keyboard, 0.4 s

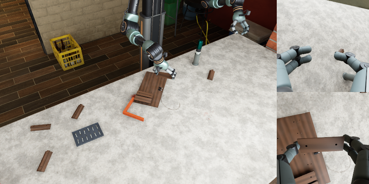R 170 859 1017, 36 91 21, 84 -22 -50, 98, tips 0 -62 145, 12 53 147, -12 53 146. L 675 719 1271, 7 67 -74, -92 -24 -31, 47, tips 0 33 129, 12 -31 130, -12 -32 130. Base. Camera 964, 0 70 71, 100 0 0

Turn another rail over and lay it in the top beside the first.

R> a75 f25 s27 k10 q8 j13 x15 L> d31 r12 w17 i5 q2 l10
